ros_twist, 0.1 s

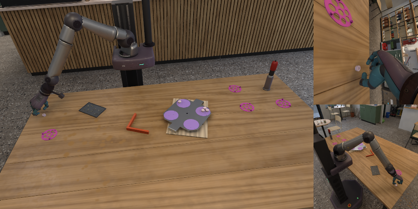R 360 -560 33, -30 -32 -90, 81 -59 -6, 16, tips 17 25 106, 17 69 108, 6 43 74, -10 40 66, -21 39 60. Base. Camera 1453 87 877, -78 5 -62, 10 99 -4

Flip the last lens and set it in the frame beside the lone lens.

twist: {linear: {x: 0.002, y: -0.006, z: -0.028}, angular: {x: -0.50, y: 0.20, z: 0.11}}
gripper: {position: 0.016}
thumb: {thumb_x: 0.000, thumb_y: 0.000, thumb_z: 0.000}
index: {index_x: 0.000, index_y: 0.000, index_z: 0.000}
middle: {middle_x: 0.000, middle_y: 0.000, middle_z: 0.000}
ring: {ring_x: 0.000, ring_y: 0.000, ring_z: 0.000}
little: {little_x: 0.000, little_y: 0.000, little_z: 0.000}
cmd_vel: {linear: {x: 0.000, y: 0.000}, angular: {z: 0.00}}
